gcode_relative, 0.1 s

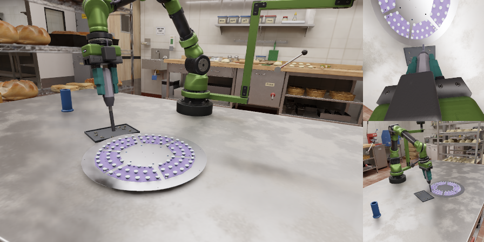R 445 -116 149, 7 18 -98, 94 -34 0, 30. Camera 933 318 263, -88 -36 -30, -39 92 5

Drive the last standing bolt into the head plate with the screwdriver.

G91 G1 X0.4 Y-0.7 Z-1.8 A0.1 B-0.3 C0.5 S0.2
